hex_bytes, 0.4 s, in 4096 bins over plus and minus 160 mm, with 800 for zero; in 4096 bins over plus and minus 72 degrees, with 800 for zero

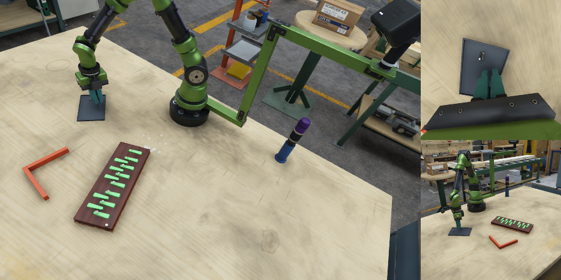R -334 669 731, 0 100 0, 78 0 62, 10. Camera 1460, 13 74 65, 98 -18 0

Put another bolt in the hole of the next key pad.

8048358708017FE95FE53
